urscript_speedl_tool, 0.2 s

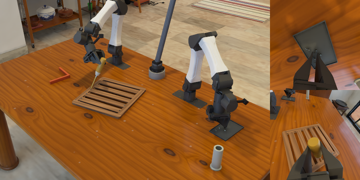R -192 844 1619, 37 55 -75, -70 -37 -62, 31. L 418 1000 1259, 0 100 1, 10 1 -99, 13. Camera 1026, -1 54 84, 100 2 0

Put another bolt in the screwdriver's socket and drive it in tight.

speedl(in_tool([0.003, -0.006, 0.000, 0.01, 0.03, 0.00]), a=5) # right
rq_move(183) # right
speedl(in_tool([-0.004, -0.002, 0.018, 0.01, 0.00, 0.02]), a=5) # left
rq_move(210) # left
